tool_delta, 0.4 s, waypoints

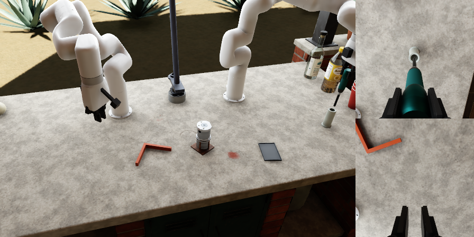R -297 660 891, 0 100 0, -50 0 -87, 17. L 773 620 1167, 2 100 0, 26 0 -97, 34. Camera 930, 0 61 80, 100 0 0

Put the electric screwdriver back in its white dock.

R500500500 L496495559499500500466
